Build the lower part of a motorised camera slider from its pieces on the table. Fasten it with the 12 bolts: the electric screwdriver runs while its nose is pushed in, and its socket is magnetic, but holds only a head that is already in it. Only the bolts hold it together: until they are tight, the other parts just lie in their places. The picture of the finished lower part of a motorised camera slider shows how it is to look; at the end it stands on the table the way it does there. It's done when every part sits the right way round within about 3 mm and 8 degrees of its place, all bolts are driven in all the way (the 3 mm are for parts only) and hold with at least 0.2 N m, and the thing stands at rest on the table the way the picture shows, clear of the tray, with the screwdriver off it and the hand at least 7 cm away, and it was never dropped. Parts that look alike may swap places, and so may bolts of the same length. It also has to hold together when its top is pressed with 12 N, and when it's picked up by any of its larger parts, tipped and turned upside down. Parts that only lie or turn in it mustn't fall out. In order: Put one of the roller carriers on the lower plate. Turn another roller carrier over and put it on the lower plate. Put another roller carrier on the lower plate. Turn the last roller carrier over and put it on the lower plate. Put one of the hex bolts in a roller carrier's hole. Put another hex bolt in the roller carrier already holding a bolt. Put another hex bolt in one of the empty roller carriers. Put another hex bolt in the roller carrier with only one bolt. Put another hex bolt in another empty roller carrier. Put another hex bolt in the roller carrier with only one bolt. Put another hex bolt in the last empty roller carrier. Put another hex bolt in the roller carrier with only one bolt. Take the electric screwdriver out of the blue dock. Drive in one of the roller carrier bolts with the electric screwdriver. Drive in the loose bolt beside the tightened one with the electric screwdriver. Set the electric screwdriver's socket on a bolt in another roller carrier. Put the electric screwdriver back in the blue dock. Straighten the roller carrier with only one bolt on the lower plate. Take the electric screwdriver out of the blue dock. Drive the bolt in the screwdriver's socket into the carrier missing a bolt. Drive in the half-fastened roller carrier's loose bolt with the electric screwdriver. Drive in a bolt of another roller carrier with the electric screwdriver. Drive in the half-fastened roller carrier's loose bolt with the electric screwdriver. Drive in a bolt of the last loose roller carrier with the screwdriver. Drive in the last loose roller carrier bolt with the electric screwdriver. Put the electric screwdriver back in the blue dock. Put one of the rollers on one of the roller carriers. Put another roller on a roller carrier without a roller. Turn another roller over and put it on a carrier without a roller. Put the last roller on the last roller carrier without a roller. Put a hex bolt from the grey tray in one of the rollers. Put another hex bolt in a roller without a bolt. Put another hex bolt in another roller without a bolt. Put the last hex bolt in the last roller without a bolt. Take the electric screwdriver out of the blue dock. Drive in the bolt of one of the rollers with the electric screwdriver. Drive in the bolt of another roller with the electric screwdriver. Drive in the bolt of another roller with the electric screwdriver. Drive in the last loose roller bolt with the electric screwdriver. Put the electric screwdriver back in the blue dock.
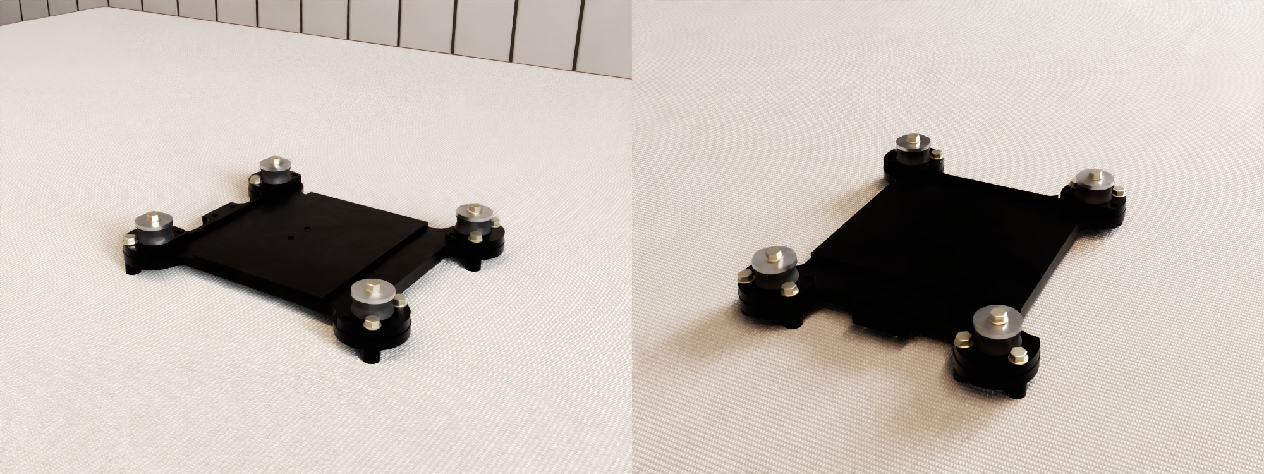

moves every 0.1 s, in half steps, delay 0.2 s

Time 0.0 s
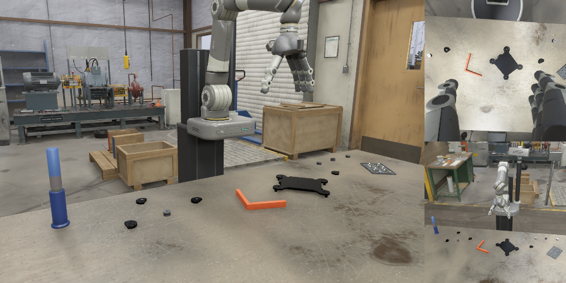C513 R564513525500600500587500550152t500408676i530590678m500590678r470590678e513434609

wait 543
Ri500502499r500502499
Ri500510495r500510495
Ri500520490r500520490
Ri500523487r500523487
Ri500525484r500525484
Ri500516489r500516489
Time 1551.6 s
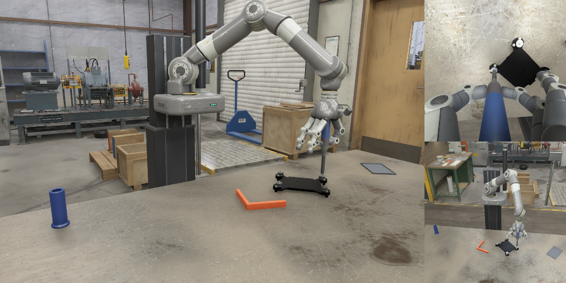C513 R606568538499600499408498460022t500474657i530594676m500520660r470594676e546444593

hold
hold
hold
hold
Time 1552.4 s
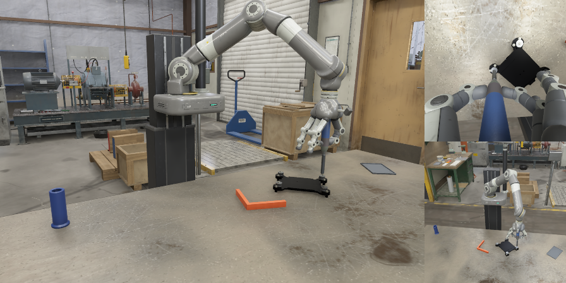C513 R606568538499600499408498460022t500474657i530594676m500520660r470594676e546444593

hold
hold
hold
hold
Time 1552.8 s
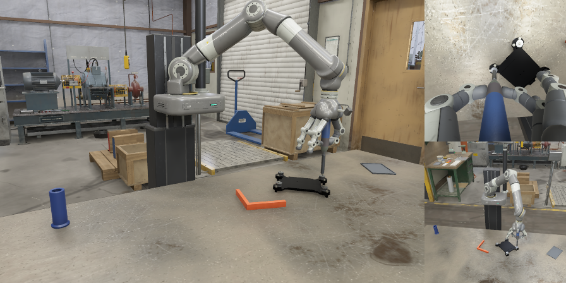C513 R606568538499600499408498460022t500474657i530594676m500520660r470594676e546444593

hold
hold
hold
hold
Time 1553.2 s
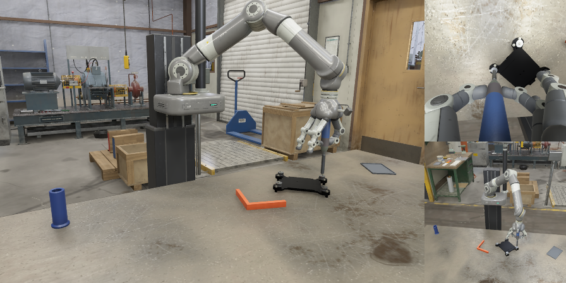C513 R606568538499600499408498460022t500474657i530594676m500520660r470594676e546444593

hold
hold
hold
hold
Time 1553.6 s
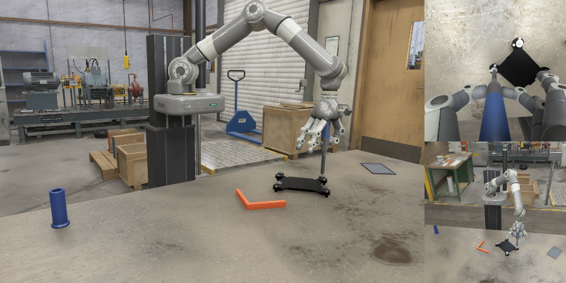C513 R606568538499600499408498460022t500474657i530594676m500520660r470594676e546444593

hold
hold
hold
hold
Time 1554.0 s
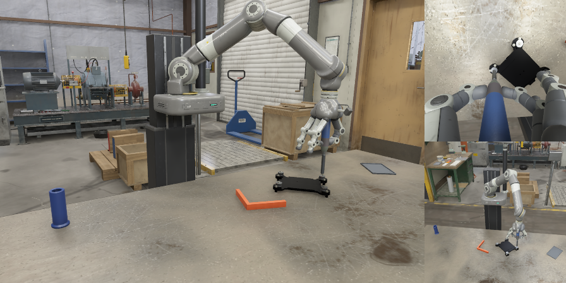C513 R606568538499600499408498460022t500474657i530594676m500520660r470594676e546444593

hold
hold
hold
hold
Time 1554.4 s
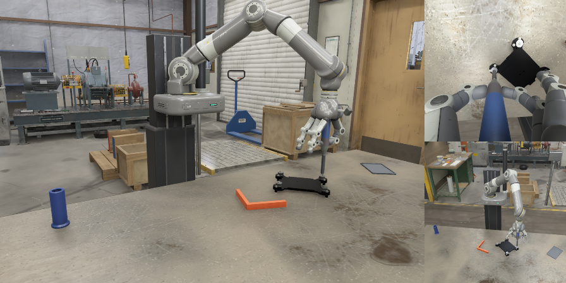C513 R606568538499600499408498460022t500474657i530594676m500520660r470594676e546444593

hold
hold
hold
hold
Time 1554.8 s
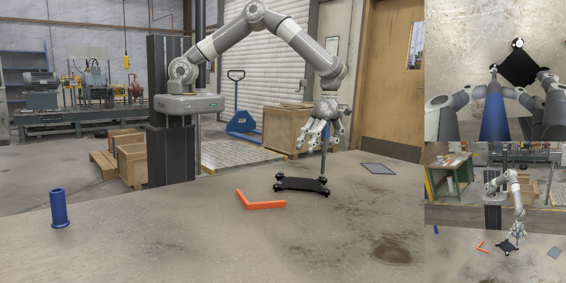C513 R606568538499600499408498460022t500474657i530594676m500520660r470594676e546444593

hold
hold
hold
hold
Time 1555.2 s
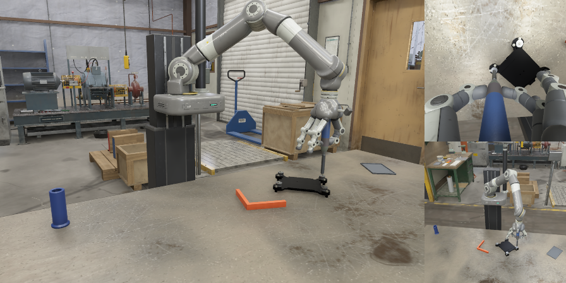C513 R606568538499600499408498460022t500474657i530594676m500520660r470594676e546444593

hold
hold
hold
hold
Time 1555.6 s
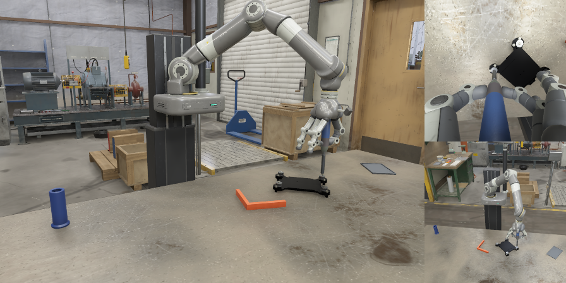C513 R606568538499600499408498460022t500474657i530594676m500520660r470594676e546444593

hold
hold
hold
hold
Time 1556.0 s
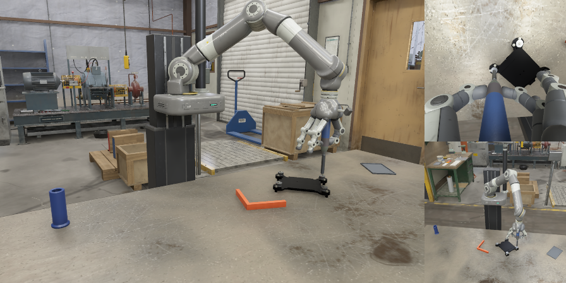C513 R606568538499600499408498460022t500474657i530594676m500520660r470594676e546444593

hold
hold
hold
hold
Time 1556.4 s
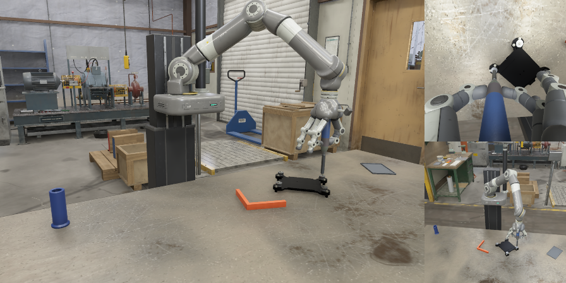C513 R606568538499600499408498460022t500474657i530594676m500520660r470594676e546444593

hold
hold
hold
hold
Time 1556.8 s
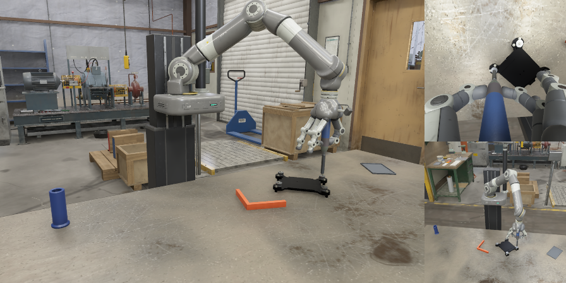C513 R606568538499600499408498460022t500474657i530594676m500520660r470594676e546444593

hold
hold
hold
hold
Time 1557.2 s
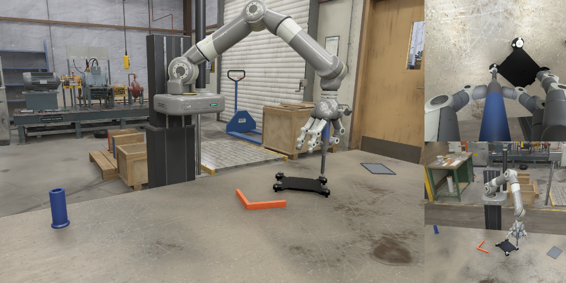C513 R606568538499600499408498460022t500474657i530594676m500520660r470594676e546444593

R499504498
R499506498
R499508498
hold
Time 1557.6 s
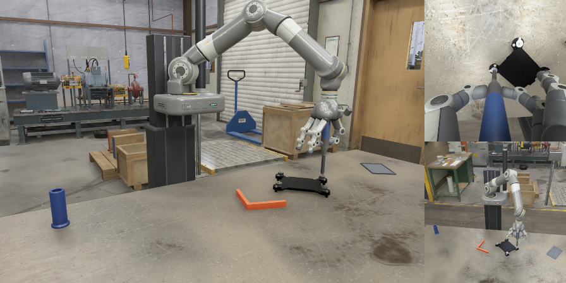C513 R606568538499600499408498460022t500474657i530594676m500520660r470594676e546444593

R500508500
hold
Rt500515492
R500506500
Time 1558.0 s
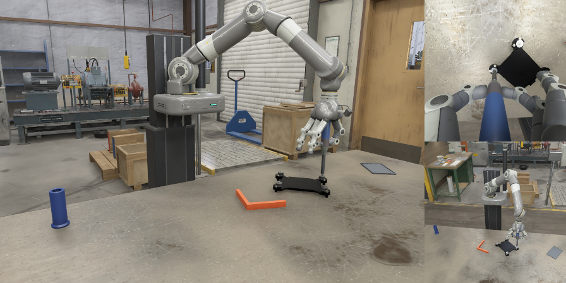C513 R606569537499600499408498460022t500474657i530594676m500520660r470594676e546445592

hold
R499508498
hold
hold
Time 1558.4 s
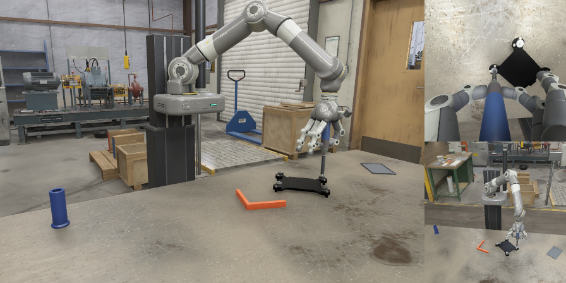C513 R606570537499600499408498460022t500474657i530594676m500520660r470594676e546445592

R500508500
hold
hold
R498508501
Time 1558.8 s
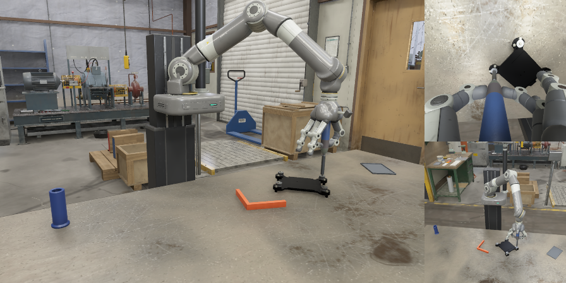C513 R606570537499600499408498460022t500474657i530594676m500520660r470594676e546445592

hold
hold
hold
hold
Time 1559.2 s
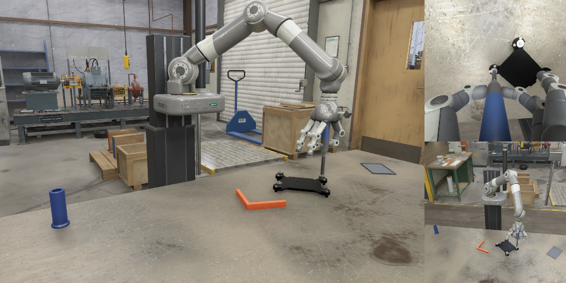C513 R606570537499600499408498460022t500474657i530594676m500520660r470594676e546445592

hold
hold
R500508500
R500512500
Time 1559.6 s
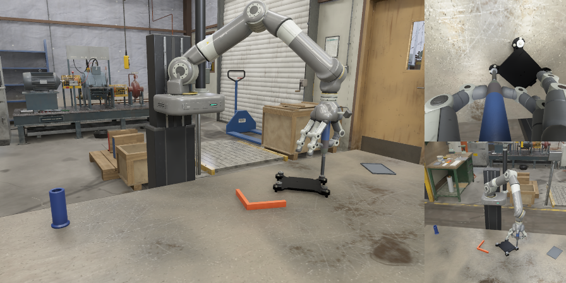C513 R606570537499600499408498460022t500474657i530594676m500520660r470594676e546445592

R500516500
R500516500
R498520501
R498520501
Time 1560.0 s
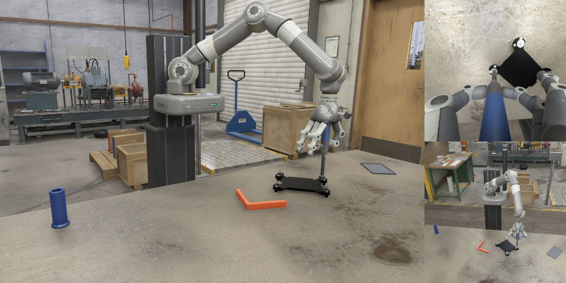C513 R606571537499600499408498460022t500475657i530594676m500520659r470594676e547446592

R498522501t500515493m500475486
hold
R500522500
R500524500
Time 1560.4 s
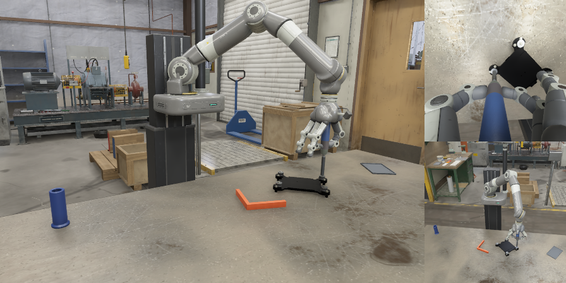C513 R606571537499600499408498460023t500475657i530594676m500520659r470594676e547446592

hold
hold
hold
hold
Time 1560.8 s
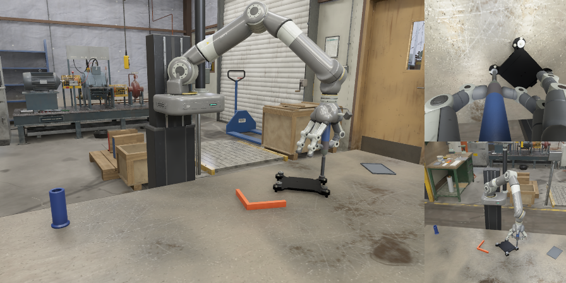C513 R607571537499600499408498460023t500475656i530594676m500520659r470594676e547446592

R498524501
hold
hold
hold
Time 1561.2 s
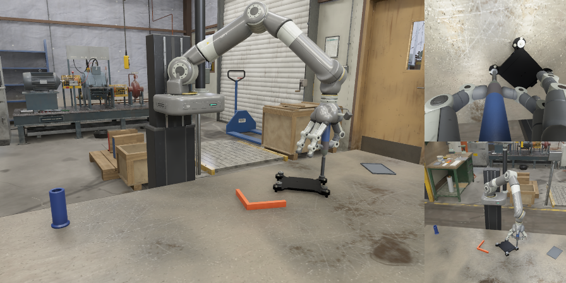C513 R607572537499600499408498460023t500475656i530594676m500520659r470594676e547446592

R498524501
hold
R497524500500502500500
hold
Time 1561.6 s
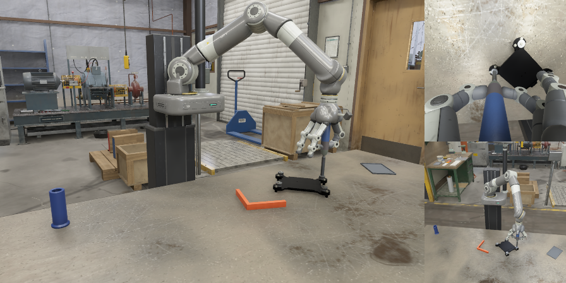C513 R607572537499600499409499459022t500475656i530594676m500520659r470594676e547446592

hold
hold
hold
hold
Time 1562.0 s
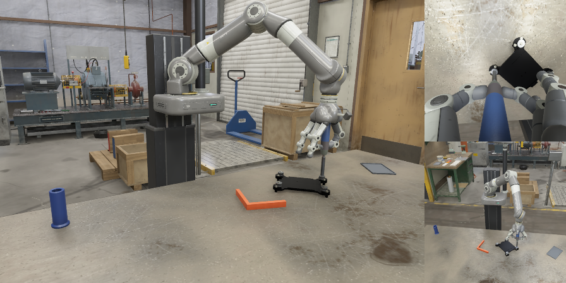C513 R607572537499600499408499460022t500475656i530594676m500520659r470594676e547446592

hold
hold
hold
hold
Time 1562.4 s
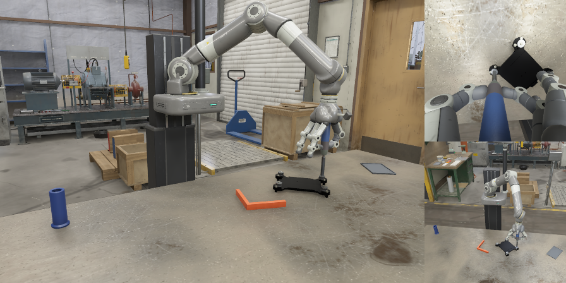C513 R607572537499600499408499460022t500475656i530594676m500520659r470594676e547446592

hold
hold
hold
hold
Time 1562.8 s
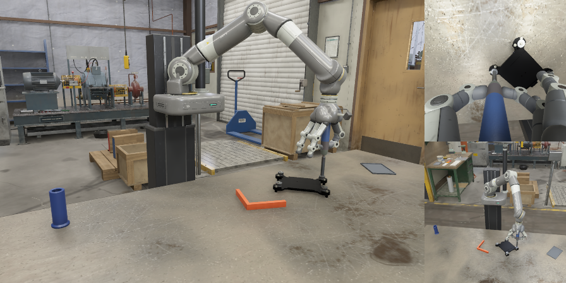C513 R607572537499600499408499460022t500475656i530594676m500520659r470594676e547446592

hold
hold
hold
hold
